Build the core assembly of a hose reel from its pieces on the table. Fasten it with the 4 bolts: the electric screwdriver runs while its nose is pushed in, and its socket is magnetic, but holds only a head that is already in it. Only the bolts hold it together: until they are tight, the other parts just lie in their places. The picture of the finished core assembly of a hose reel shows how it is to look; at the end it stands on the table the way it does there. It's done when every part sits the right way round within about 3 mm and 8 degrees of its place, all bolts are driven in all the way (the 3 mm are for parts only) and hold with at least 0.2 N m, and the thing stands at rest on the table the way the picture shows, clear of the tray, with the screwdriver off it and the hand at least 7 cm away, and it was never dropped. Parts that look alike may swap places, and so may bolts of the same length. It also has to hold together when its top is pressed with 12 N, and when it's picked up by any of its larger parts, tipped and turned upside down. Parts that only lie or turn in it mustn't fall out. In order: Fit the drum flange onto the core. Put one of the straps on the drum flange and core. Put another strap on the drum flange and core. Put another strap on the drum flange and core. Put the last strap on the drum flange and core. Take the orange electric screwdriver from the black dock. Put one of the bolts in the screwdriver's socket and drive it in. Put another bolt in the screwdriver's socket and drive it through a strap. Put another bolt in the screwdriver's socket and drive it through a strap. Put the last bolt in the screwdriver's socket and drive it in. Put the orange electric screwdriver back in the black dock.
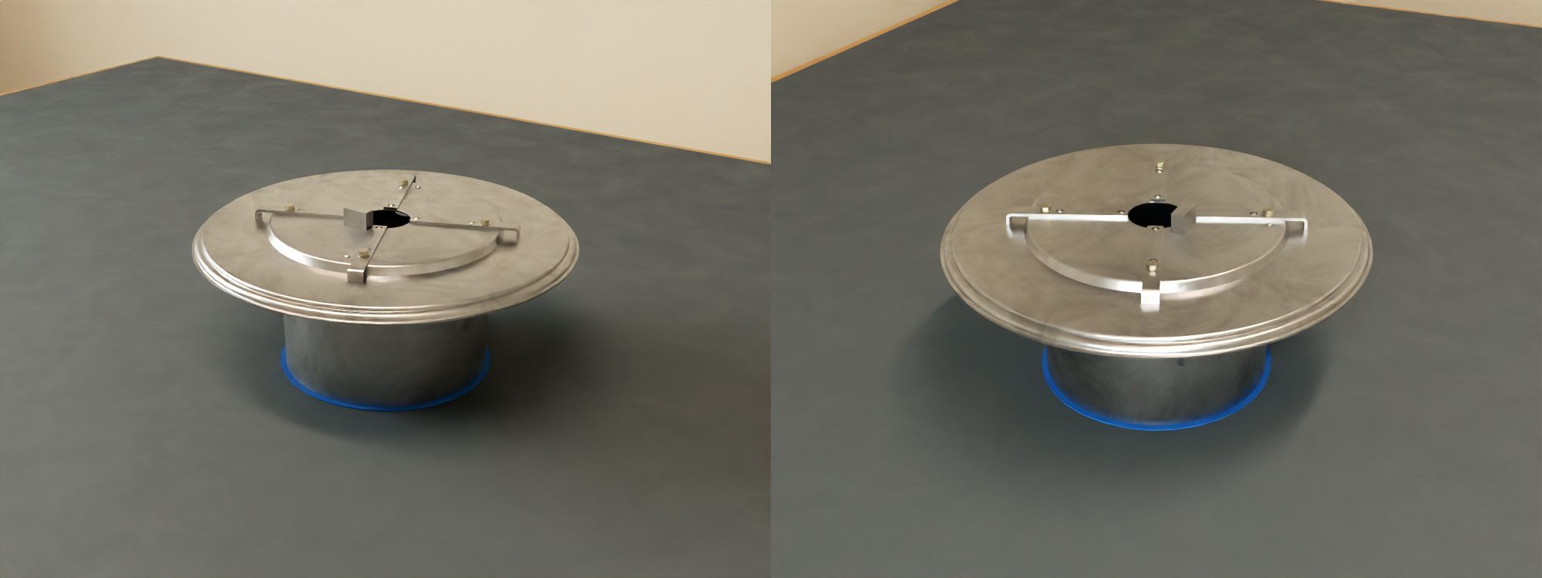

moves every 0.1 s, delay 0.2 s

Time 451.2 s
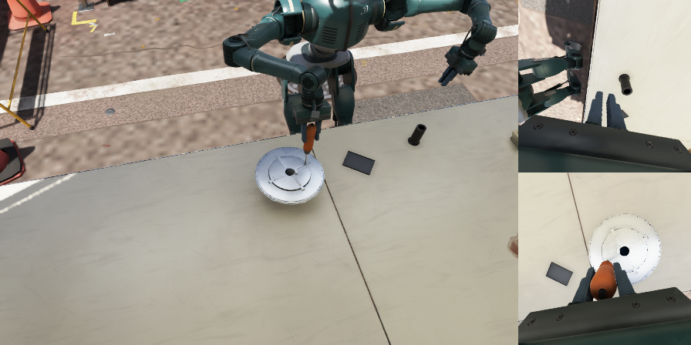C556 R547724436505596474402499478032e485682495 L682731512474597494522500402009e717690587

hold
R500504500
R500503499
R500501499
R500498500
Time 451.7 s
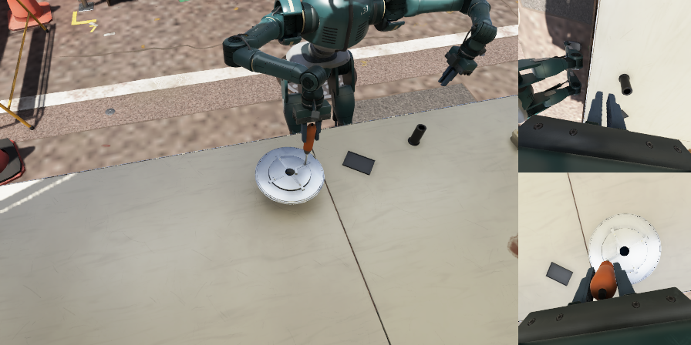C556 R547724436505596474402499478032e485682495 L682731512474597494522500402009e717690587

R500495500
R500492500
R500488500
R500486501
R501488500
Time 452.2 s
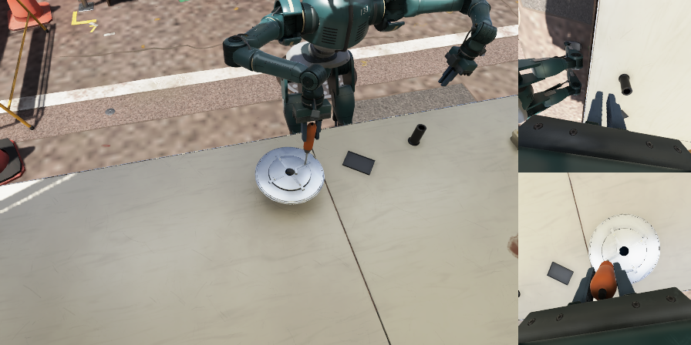C556 R547721435505597475402500478032e485681495 L682731512474597494522500402009e717690587

R501490500
R500493500
R499495500
hold
hold
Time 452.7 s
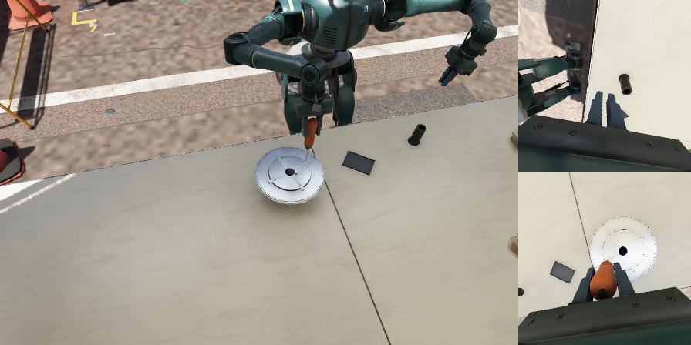C556 R547717436505597474402500478032e486679495 L682731512474597494522500402009e717690587

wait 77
R500498501
R501494501
R501488501
R501481500
R500478499
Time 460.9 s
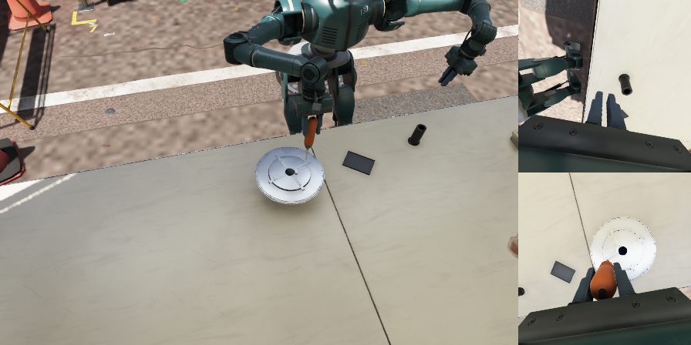C556 R547715436505597474402500478032e486679495 L682731512474597494522500402009e717690587

R500479500
R500483501
R500490501
hold
hold
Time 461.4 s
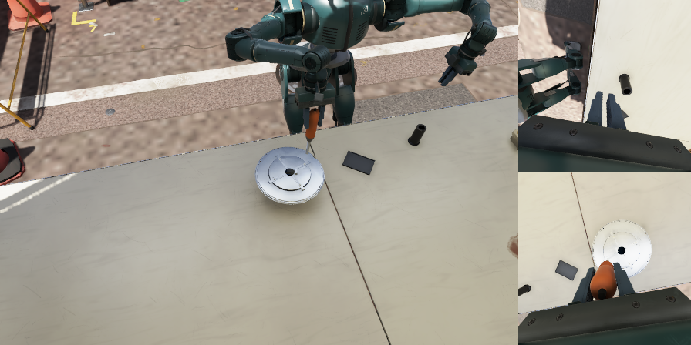C556 R547706436505597474402500478032e488675495 L682731512474597494522500402009e717690587

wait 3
B500503500
B500508500
B500515500
B500521500
B500527500
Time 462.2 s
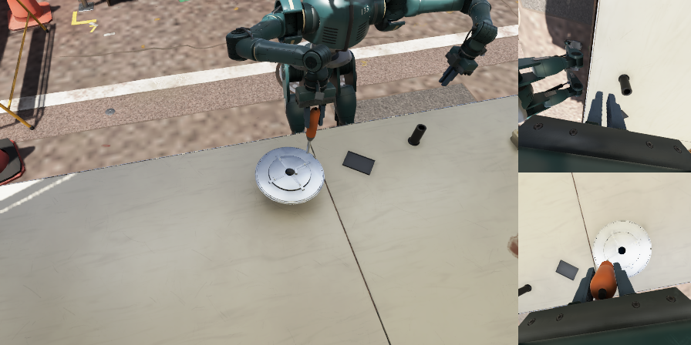C556 R548706436505597475402500478032e490675495 L683731512475597494522500402009e718690587

L501500500 B500531500
B500534501
B500535501
B500535500
B500533500
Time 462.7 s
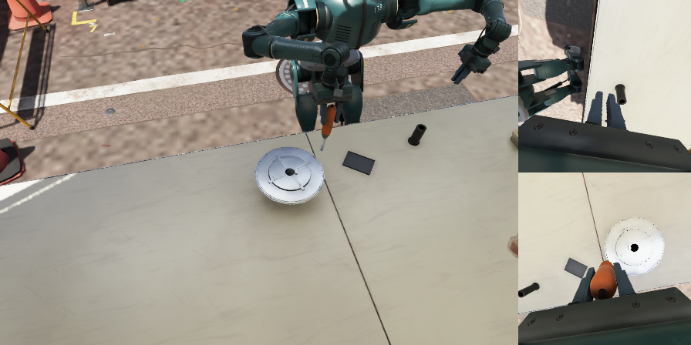C556 R562706439505597474402500478032e504675498 L697731516475597494522500402009e732690590

B500531500
B500526500
B500521500
B500515500
B500508500
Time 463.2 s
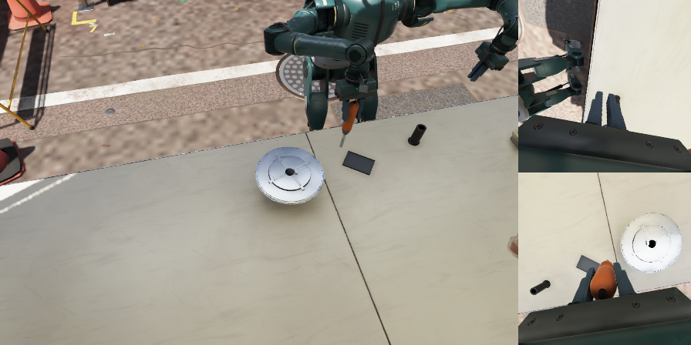C556 R579705443505597474402499478032e520675502 L714731519474596494522500402009e748690594

R499499500
hold
hold
hold
hold
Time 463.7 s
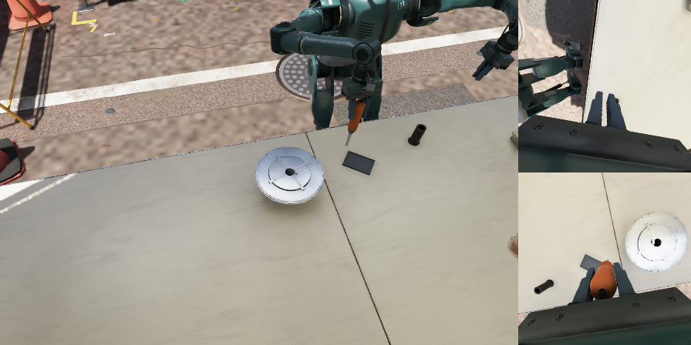C556 R582706444505597474402500478032e524675503 L718731520474597494522500402009e752690595

hold
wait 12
R501499501
R505499503
R512500505
R521501509
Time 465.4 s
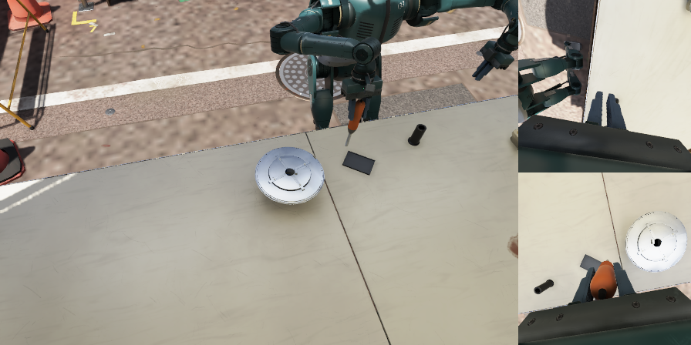C556 R583706444505597474402500478032e524675503 L718731520474597494522500402009e752690595

R530502514
R539502519
R545501522
R547501524
R547502524
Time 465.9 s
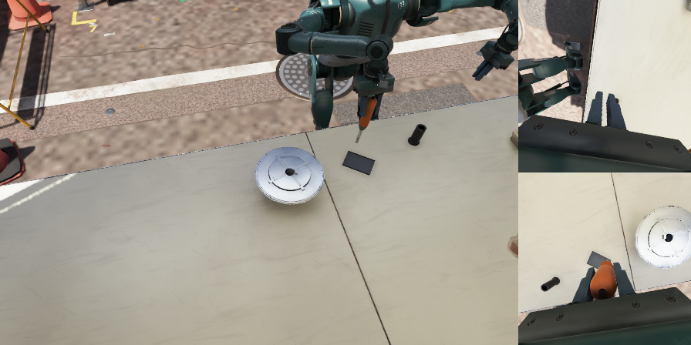C556 R595707449505597474402499478032e530674500 L718731520475597494522500402009e752690595

R547503523
R547503523e535492493
R548503522
R549503521
R549504522
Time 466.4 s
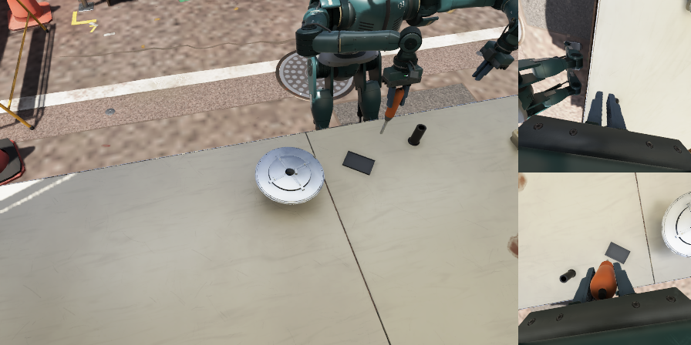C556 R620708461505597474402499478032e546671495 L718731520475597494522500402009e752690595

R548504523
R547504524
R547503524
R546504523
R543506520
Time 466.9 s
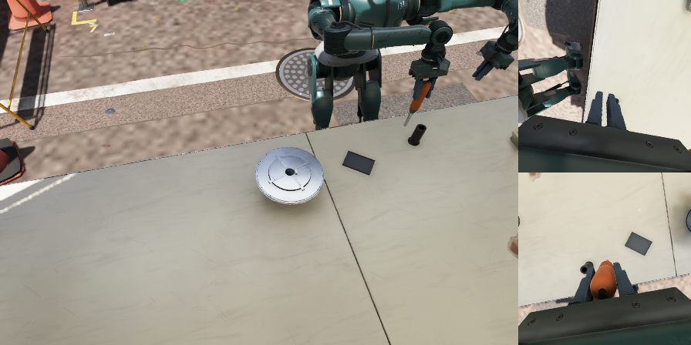C556 R646711473505597475402499478032e569669494 L718731520475597494522500402009e752690595

R535510517
R527513514
R516515508
R508515504
R502512502
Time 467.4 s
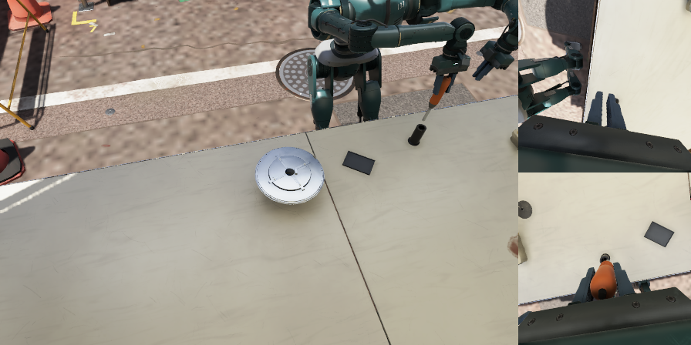C556 R666716483505597474402499478032e589670498 L718731520475597494522500402009e752690595

R501508501
R500503500
R500501500
hold
hold
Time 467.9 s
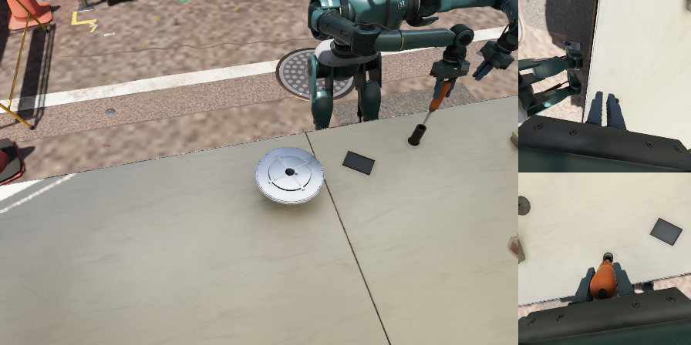C556 R669721484505597474402500478032e591673498 L718731520474597494522500402009e752690595

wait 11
R500500500
R500503500
R499508500
R499514500
R499520500
